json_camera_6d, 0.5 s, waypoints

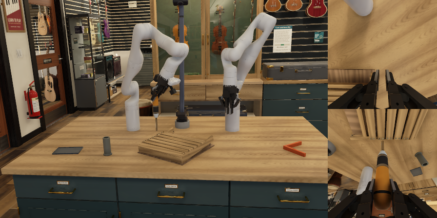R -45 -69 1711, -39 75 54, -61 22 -76, 31. L 369 5 1726, 3 97 25, 79 13 -60, 14. Camera 633, -4 -97 -24
{"right": {"position": [-0.045, -0.069, 1.711], "rotation": [0.687, 0.625, -0.371, -0.613, 0.224, -0.758], "gripper": 0.031}, "left": {"position": [0.369, 0.005, 1.726], "rotation": [0.614, -0.212, 0.760, 0.789, 0.129, -0.601], "gripper": 0.014}}

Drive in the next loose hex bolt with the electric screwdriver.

{"right": {"position": [-0.043, -0.057, 1.712], "rotation": [0.687, 0.625, -0.371, -0.613, 0.224, -0.758], "gripper": 0.022}, "left": {"position": [0.369, 0.005, 1.725], "rotation": [0.614, -0.212, 0.760, 0.789, 0.129, -0.601], "gripper": 0.014}}
